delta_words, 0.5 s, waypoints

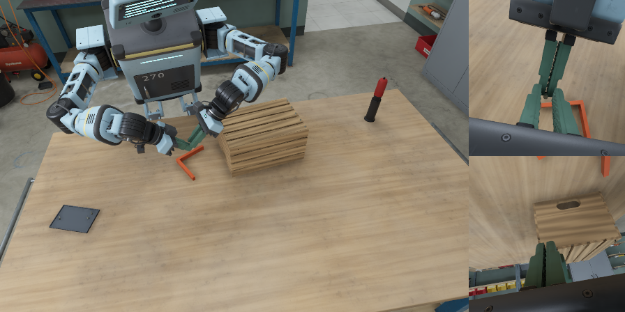R -193 731 740, 65 71 27, -38 0 92, 2. L -175 716 748, -65 71 -27, -39 0 92, 16. Base. Camera 931, -3 73 69, 100 4 0

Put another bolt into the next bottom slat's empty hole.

R right 0 close 2 L right 0 close 16
